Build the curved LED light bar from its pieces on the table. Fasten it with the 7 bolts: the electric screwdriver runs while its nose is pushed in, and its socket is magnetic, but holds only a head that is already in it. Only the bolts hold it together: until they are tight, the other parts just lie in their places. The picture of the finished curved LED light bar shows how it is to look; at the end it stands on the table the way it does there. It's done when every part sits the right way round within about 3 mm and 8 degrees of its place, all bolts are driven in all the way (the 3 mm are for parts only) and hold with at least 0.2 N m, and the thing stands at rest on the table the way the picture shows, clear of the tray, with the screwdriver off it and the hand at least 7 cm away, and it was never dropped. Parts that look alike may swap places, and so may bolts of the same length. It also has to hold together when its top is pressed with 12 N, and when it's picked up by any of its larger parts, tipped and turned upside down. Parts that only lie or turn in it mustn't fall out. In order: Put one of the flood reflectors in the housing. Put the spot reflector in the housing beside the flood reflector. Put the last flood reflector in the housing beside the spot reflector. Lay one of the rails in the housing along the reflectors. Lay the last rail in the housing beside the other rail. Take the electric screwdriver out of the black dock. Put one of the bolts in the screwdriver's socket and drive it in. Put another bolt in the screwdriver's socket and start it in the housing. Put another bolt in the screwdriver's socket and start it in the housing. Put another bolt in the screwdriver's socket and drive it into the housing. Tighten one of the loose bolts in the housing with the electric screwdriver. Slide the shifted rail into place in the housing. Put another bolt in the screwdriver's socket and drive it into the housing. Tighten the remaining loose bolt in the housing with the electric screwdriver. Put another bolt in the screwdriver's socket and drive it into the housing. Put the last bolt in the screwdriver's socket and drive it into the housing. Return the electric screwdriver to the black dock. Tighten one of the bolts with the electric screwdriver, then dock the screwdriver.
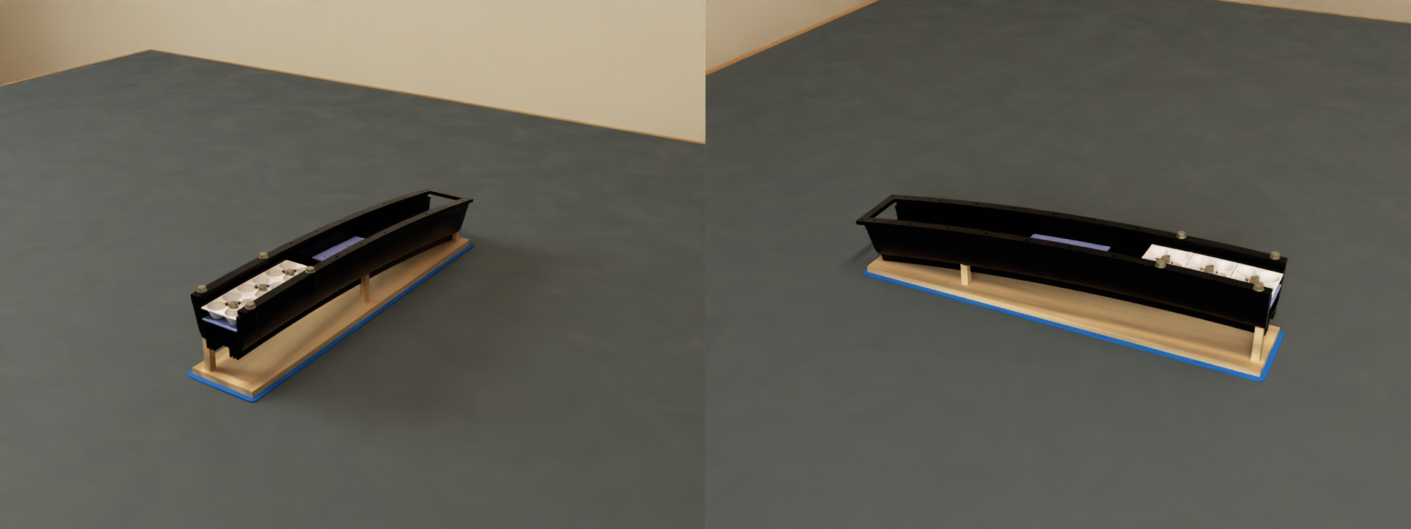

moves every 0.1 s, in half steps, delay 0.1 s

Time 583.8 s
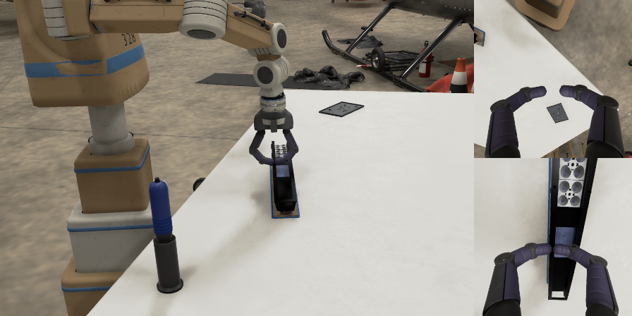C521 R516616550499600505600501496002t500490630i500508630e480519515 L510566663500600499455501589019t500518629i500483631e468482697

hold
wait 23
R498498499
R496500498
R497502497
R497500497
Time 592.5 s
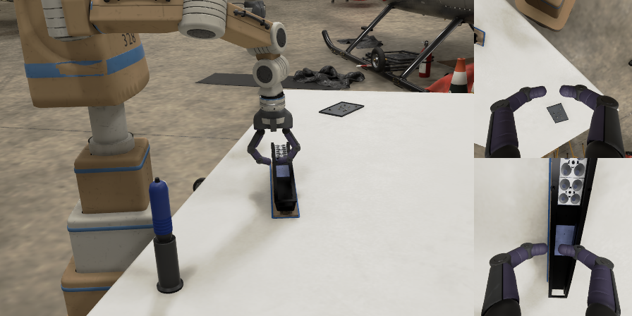C521 R515614549500600504600500496015t500484630i500515630e479517514 L510565663500600499455501589019t500518629i500483631e468482697

R498478499501440498500
R498488499499422497500
R500488500499416497500i500501500e502476519
R498488499499414497500
R498488499499414497500
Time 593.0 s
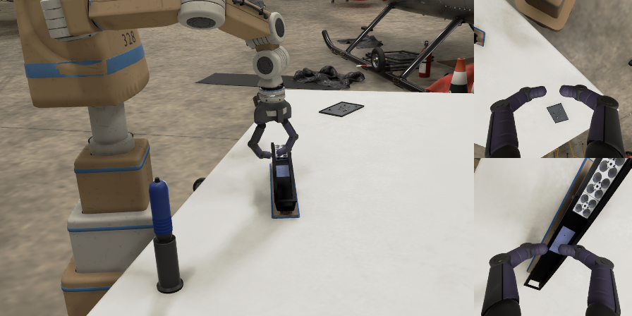C521 R516610550499600504589499546015t500484630i500515630e479512515 L510565663500600499455501589019t500518629i500483631e468482697

R499490497499414497500e501494512
R500490500499414497500t500499500
R500490500499414497500e502496510
R497490501497416497500e503502508
R497492501499416497500 Le504502495
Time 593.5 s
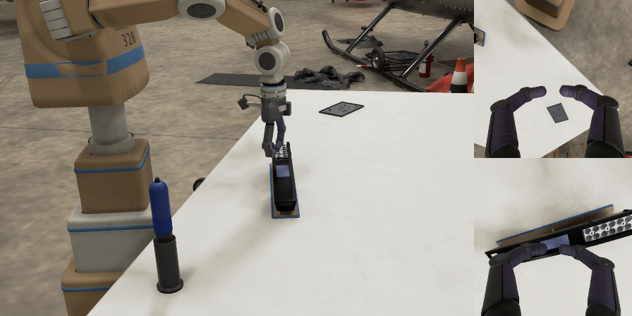C521 R516608550499600503531497595017t500483630i500516630e479508517 L510565663500600499455501589019t500518629i500483631e468482697

R500492500499416497500
R498492499498416499500e500498509
R502486501499416497500e502500505
R498490499499414497500
R498488499499416497500i500501500e501494507
